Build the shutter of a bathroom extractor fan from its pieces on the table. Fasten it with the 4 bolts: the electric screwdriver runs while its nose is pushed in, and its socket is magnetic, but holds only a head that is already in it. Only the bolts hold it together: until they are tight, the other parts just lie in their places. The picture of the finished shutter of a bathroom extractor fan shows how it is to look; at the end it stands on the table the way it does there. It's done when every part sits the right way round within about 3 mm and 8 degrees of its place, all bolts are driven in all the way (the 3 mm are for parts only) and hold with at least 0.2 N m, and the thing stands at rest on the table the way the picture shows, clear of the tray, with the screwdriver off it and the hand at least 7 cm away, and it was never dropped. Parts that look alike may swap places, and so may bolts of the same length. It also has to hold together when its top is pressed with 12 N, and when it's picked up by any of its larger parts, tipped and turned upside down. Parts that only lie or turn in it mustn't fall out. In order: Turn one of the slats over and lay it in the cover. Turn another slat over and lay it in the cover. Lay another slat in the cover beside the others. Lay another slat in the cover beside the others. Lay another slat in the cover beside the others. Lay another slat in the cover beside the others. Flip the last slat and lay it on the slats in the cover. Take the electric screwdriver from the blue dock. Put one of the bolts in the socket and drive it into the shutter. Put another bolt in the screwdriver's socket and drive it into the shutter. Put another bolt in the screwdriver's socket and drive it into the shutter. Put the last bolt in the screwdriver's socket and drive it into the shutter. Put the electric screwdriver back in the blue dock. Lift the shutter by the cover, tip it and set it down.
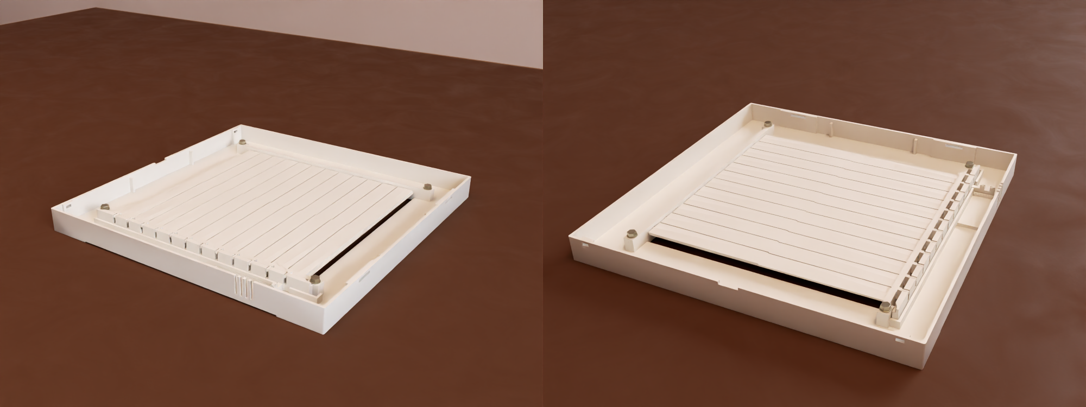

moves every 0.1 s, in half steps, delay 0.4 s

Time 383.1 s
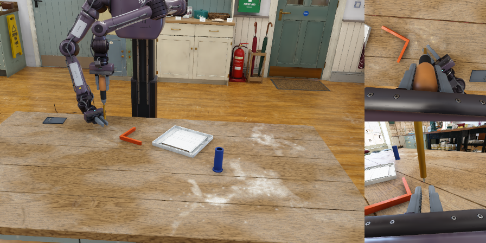C525 R409699660565514425424501435013e349618739 L409650659500600500400500507035e475553680

hold
hold
hold
hold
hold
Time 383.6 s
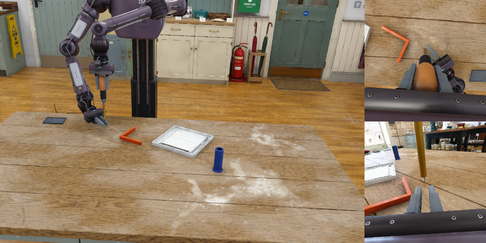C525 R409699660565514425424501435013e349618739 L409650659500600500400500507035e475553680

hold
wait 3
R499498504 L506496503
R483498522 L530498510
R461498544501500501500 L558500519
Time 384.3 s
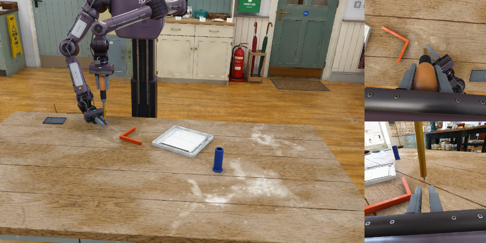C525 R409699660565514425424501435013e349618739 L409650659500600500400500507035e475553680

R436498549511502506500 L582502523e572488482
R419498543523506512500e424440511 L596502529
R404502525535510522500 L600504531e589492491
R395504508545514526500 L600506531
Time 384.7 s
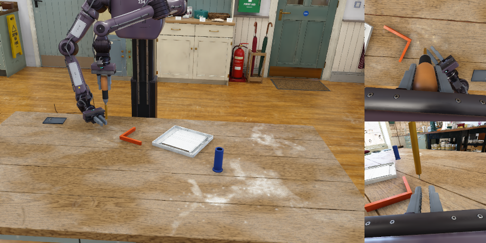C525 R406699663565515425424501435013e347618740 L413650660500600500400500507035e478553679

R393500499549520527500 L600506528501500499500
R394502503551524526500 L603510531
R400498506549530519500 L600506531
R408498509549538510500 L600506531e583492522
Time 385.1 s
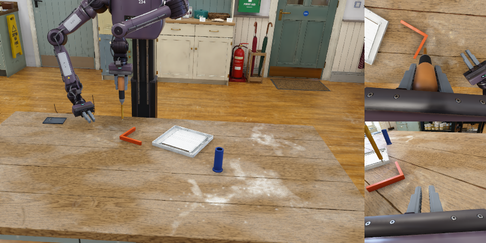C525 R386699670557538427420504440013e332605743 L433651666499600500400499507035e498551676

R422498512547548499500 L600506531
R439500515541554488496 L599506529
R453502518534558480500 L600506528
R463502519530560476500 L600506528
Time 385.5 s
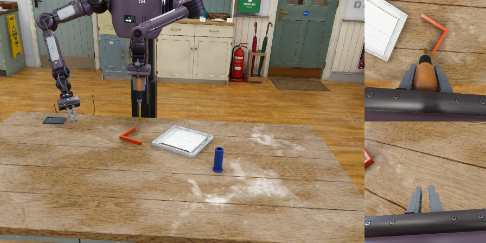C525 R363700671534572439408510461013e320585745 L455654673500600500400500507035e518550678

R472502522527562473506 L599506529e589514562
R477502522524564473500 L597508531e590528574
R479502521523564475500 L593514529e581534580
R480500520521564476500 L585522526
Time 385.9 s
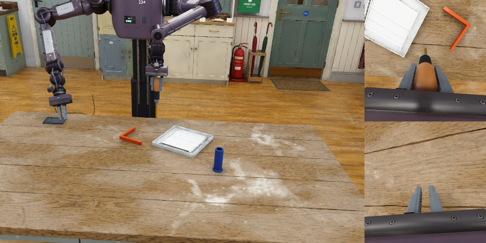C525 R349700674519586452404526507013e317579748 L477656679500600500400500507035e538549686

R479502521521564476500 L556534517e536532548
R479506521520566478500e499498499 L527542507
R477504520520568478500 L507528501500500497500e497518497
R477502520519568479500e503494497
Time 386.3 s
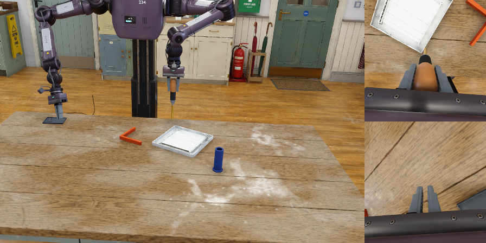C525 R344700678515590460426537557009e316577749 L498659685500600500400500507035e559554703

R479506524519566482500 L501502504500500500500e499504499
R480502525519568482500
R477498522517570483500
R480500522519568485500
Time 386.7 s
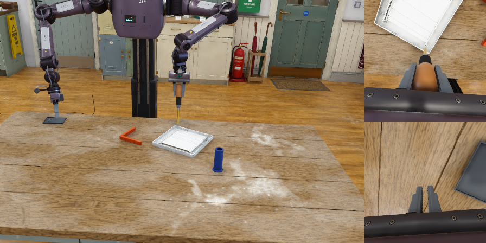C525 R339701683512594467472535589009e316576749 L504666686501600501400501507035e563559709

R480502522517568486500
R479504521517570489500
R479504521516570490500
R480502522516570490500
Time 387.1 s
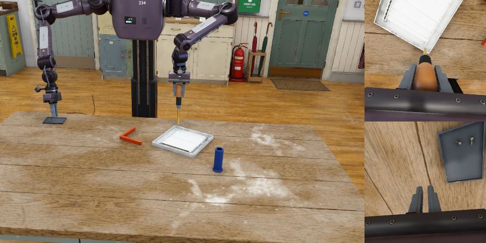C525 R334702688510596475526522594009e316576751 L504666686500600500400500507035e564560709

R477500522514572492500
R479500521513572493500e503500492
R480502522514570494500
R480502520513570496500
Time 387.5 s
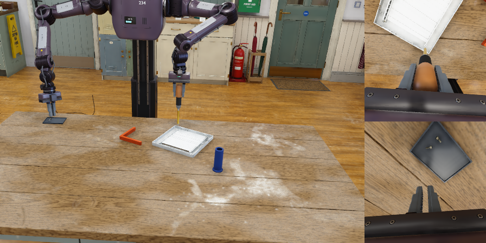C525 R329703692507598482572507569009e316576752 L504666686501600500400501507035e563560709

R480502522513572499500
R479502524513572499500
R480506522511572500500
R481514521510568501500
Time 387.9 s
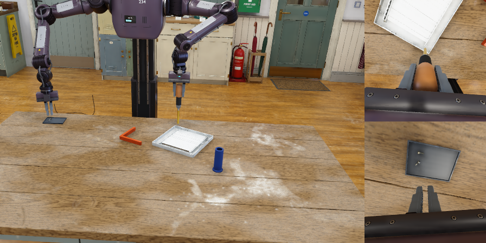C525 R324704696504599490598498521009e316576751 L504666686501600500400501507035e563559709

R487528515507546501500
R494540508504522501500
R500530503501508501500
hold
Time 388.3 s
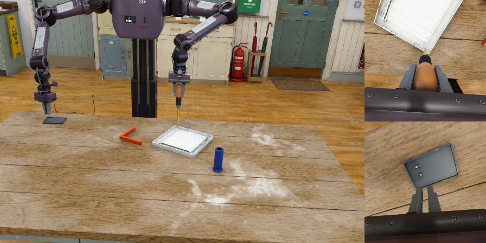C525 R319705701501600498594499466009e316578751 L504666686501600500400501507035e563559709

hold
hold
hold
hold
